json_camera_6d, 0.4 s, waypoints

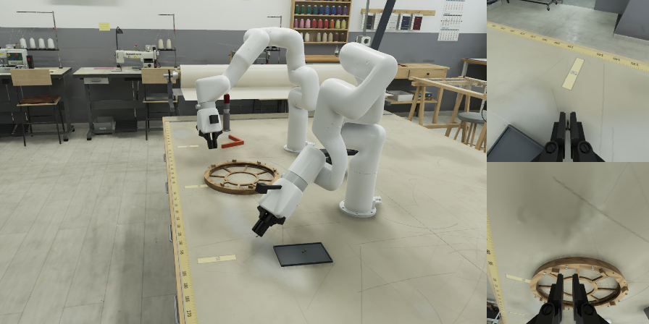R -137 -83 1732, 14 99 4, 82 -14 56, 12. L 52 187 1139, -60 78 -15, -57 -30 76, 6. Camera 645, 2 -93 -35
{"right": {"position": [-0.137, -0.083, 1.732], "rotation": [-0.557, 0.049, 0.829, 0.818, -0.136, 0.558], "gripper": 0.012}, "left": {"position": [0.052, 0.187, 1.139], "rotation": [-0.553, -0.545, -0.630, -0.575, -0.298, 0.762], "gripper": 0.006}}

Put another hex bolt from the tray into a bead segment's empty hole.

{"right": {"position": [-0.162, -0.190, 1.814], "rotation": [-0.400, -0.048, 0.915, 0.914, -0.086, 0.395], "gripper": 0.052}, "left": {"position": [-0.028, 0.138, 1.219], "rotation": [-0.802, -0.472, -0.367, -0.214, -0.346, 0.913], "gripper": 0.000}}
